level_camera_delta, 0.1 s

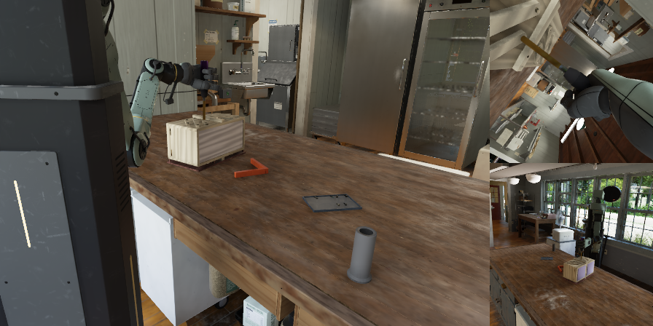R -78 108 1257, 100 6 -6, 6 4 100, 0, tips 44 76 123, 27 49 78, 7 48 77, -13 45 71. Base. Camera 425, 1 32 95, 100 -2 0

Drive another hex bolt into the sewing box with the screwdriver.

R496488500499500498500t499502499i501507493m500507494r500503496
